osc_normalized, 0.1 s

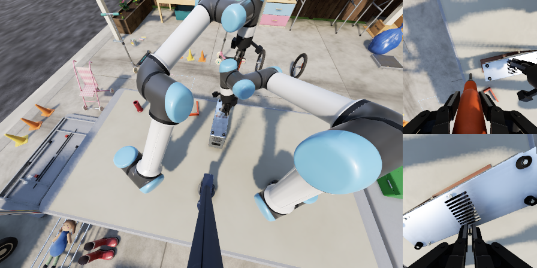R 431 -50 206, -9 -16 -98, 87 -50 0, 6. L 624 -63 387, 0 -1 -100, -96 28 -1, 42. Camera -95 12 846, 48 9 -87, 18 -98 0

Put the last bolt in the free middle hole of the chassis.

[0.000, 0.000, -0.013, 0.000, 0.000, 0.000, 0.99, 0.000, 0.000, 0.000, 0.000, 0.000, 0.000, 0.24]
